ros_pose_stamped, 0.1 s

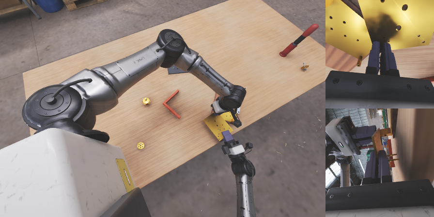R 533 11 39, 17 98 1, 0 1 -100, 3. L 557 126 60, 0 0 -100, -96 27 0, 6. Base. Head 62 68. Camera 187 50 699, 17 33 -93, 88 -47 0
right_pose: {position: {x: 0.5328, y: 0.0112, z: 0.0393}, orientation: {x: -0.702, y: 0.061, z: -0.062, w: 0.707}}
right_gripper: {position: 0.0028}
left_pose: {position: {x: 0.5569, y: 0.1256, z: 0.0597}, orientation: {x: 0.603, y: -0.798, z: 0.000, w: 0.000}}
left_gripper: {position: 0.0064}
base: {forward: 0.0000, left: 0.0000, turn_left: 0.000}
head: {pan: 1.085, tilt: 1.187}

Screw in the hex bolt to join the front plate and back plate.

right_pose: {position: {x: 0.5333, y: 0.0119, z: 0.0394}, orientation: {x: -0.702, y: 0.062, z: -0.062, w: 0.706}}
right_gripper: {position: 0.0003}
left_pose: {position: {x: 0.5571, y: 0.1258, z: 0.0599}, orientation: {x: 0.384, y: -0.923, z: 0.000, w: 0.000}}
left_gripper: {position: 0.0063}
